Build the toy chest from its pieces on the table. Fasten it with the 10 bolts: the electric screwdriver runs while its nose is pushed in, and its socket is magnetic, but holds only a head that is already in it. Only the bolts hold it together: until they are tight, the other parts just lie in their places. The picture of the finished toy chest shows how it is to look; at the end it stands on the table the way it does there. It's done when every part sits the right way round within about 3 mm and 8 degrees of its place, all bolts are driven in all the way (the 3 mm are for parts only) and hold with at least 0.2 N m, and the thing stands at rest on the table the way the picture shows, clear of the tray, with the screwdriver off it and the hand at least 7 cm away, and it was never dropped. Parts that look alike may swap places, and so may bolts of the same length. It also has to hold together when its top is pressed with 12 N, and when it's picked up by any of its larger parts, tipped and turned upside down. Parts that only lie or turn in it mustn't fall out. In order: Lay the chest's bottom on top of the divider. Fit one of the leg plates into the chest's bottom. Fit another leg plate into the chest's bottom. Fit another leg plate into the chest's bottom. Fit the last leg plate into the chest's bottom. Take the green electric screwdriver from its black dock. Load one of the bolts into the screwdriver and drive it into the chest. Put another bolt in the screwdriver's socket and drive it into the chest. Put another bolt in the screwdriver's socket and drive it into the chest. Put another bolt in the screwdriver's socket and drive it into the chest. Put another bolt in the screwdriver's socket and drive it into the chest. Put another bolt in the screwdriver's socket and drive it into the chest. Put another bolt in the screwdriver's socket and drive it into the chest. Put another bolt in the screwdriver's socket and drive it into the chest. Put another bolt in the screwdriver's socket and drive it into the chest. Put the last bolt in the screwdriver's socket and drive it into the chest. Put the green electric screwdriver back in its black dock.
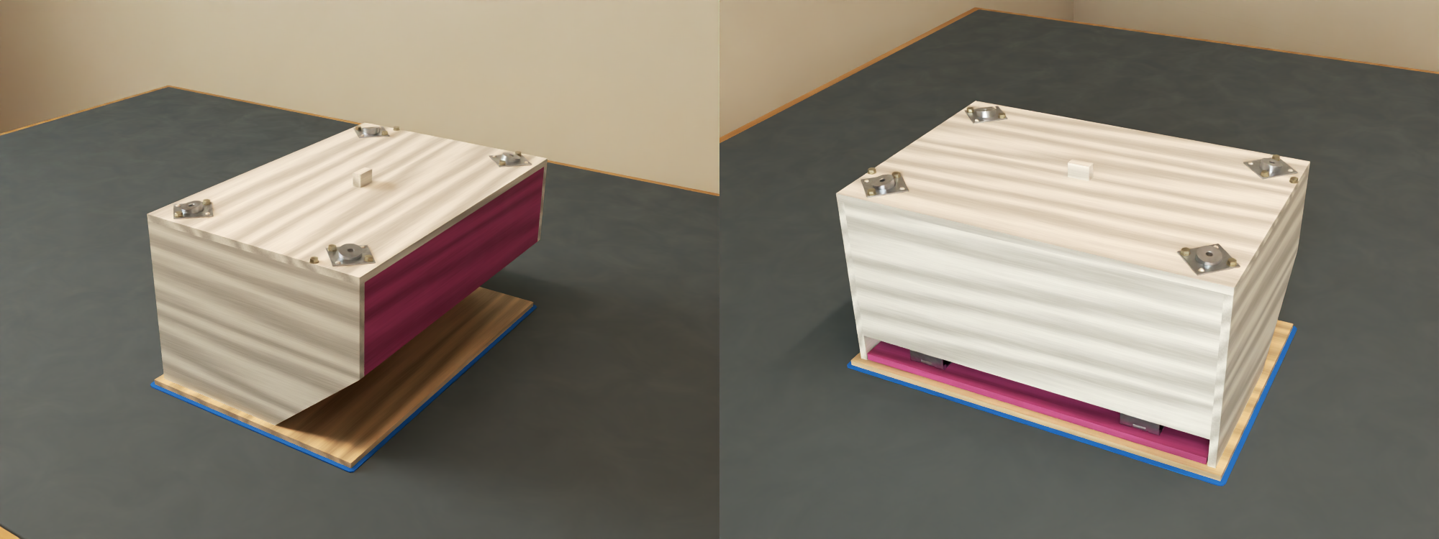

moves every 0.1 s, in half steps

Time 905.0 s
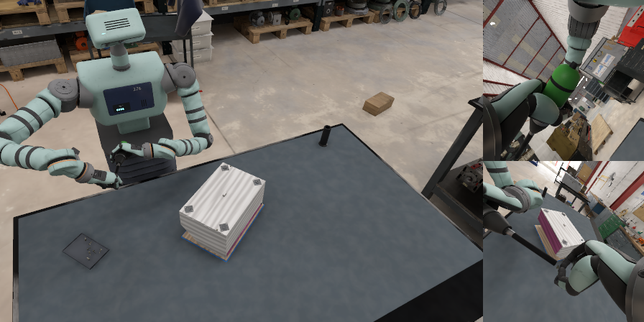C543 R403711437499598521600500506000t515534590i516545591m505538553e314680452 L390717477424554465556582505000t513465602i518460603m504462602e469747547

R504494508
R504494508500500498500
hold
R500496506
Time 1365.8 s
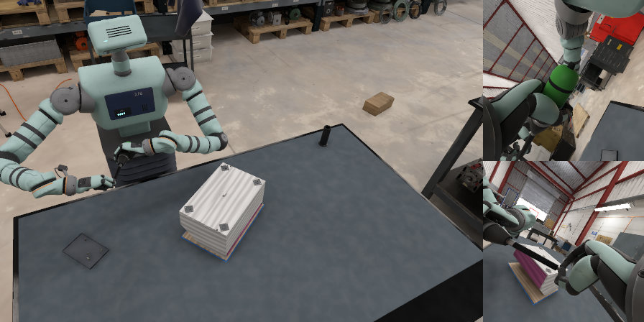C543 R402712439553577535583445495000t515535590i516544592m506538553e302710462 L394720478440574470577564502000t513466603i517461604m504463601e487737534

Lt505481492
hold
Rt501504498
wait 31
R502496502
R502496498
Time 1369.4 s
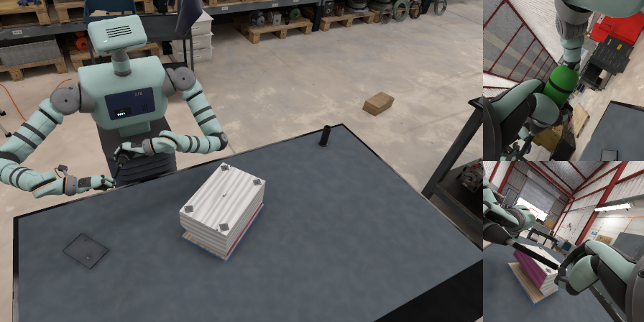C543 R402712439553577535583445495000t515535590i516544591m506538553e302710462 L394720478440574470577564502000t512466603i517461604m504463601e487737534

R502496496
R500496492
R500496488
R502496484500500500500
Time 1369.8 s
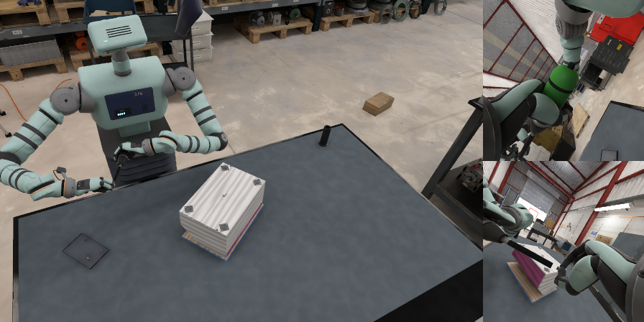C543 R402711436553577535583445495000t515535590i516544591m506538553e303710461 L394720478440574470577564502000t512466603i517461604m504463601e487737533

R502496482
R500496480
R500496478 Lt506481492
R502496478i501494496
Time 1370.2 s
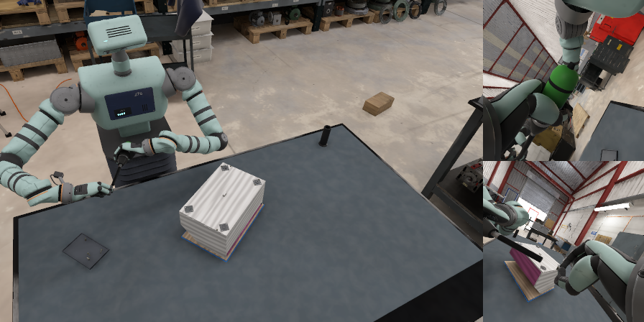C543 R402711430553577535583445495000t515534590i516544591m506538553e306710459 L394720478440574470577564502000t512466603i517461604m504463601e487737533

R502496478
R501496476
R499498476
R499496476
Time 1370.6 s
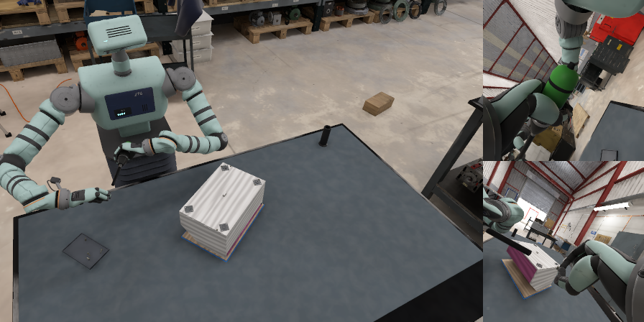C543 R402711424553577535583445495000t515534590i516544591m506538553e309709457 L394720478440574470577564502000t512466603i517461604m504463601e487737533

R501494476
R502494478
R500496478
R499496476t501505498e528504491
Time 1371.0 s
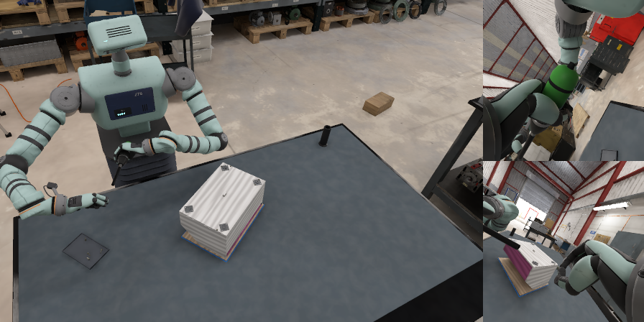C543 R402711418553577535583445495000t515534590i516544591m506538553e313708455 L394720478440574470577564502000t512466603i517461604m504463601e487737533

R501496476
R503496476e530502489
R502496478
R502496480e528502491
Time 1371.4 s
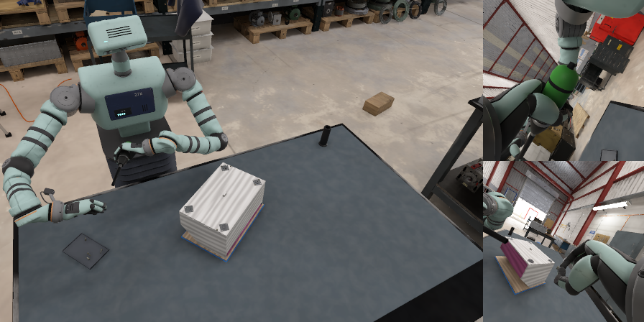C543 R402711412553577535583445495000t515534590i516544591m506538553e319709453 L394720478440574470577564502000t512466603i517461604m504463601e487737533

R502496482
R500496484e526500493
R500494488
R500494494e520502496
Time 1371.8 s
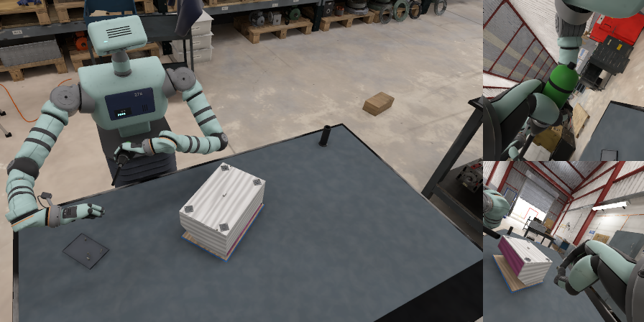C543 R402711408553577535583445495000t515534590i516544591m506538553e323709452 L394720478440574470577564502000t512466603i517461604m504463601e487737533

R500496498
hold
hold
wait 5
Rt500505497
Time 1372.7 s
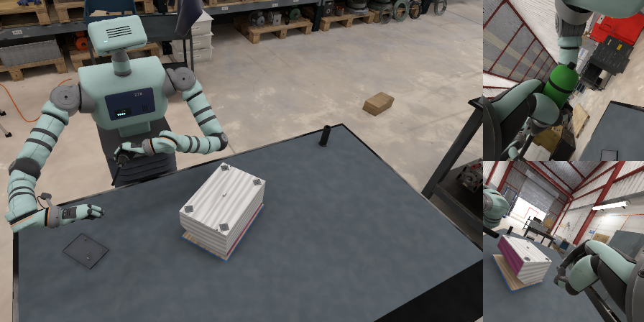C543 R402711408553577535583445495000t515535590i516544591m506538553e325709452 L394720478440574470577564502000t512466603i517461604m504463601e487737533

hold
hold
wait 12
Ri501495497
hold
